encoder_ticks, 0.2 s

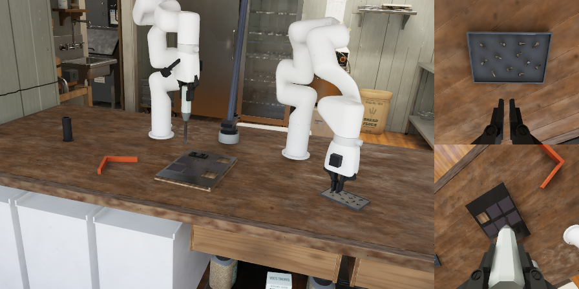R joints 53 -12 -14 116 -3 76 74, 397 -80 307, 0 -1 -100, -57 -82 0, 34. L joints 24 15 -45 132 17 38 117, 478 490 74, 0 0 -100, 49 87 0, 8. Camera 1652 373 604, -91 -24 -35, -27 96 5
2648,1912,1884,3370,2008,2907,2892,34,2322,2213,1535,3553,2239,2484,3383,8

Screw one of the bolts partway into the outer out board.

2650,1925,1884,3379,2017,2884,2874,0,2322,2213,1535,3553,2240,2484,3382,9
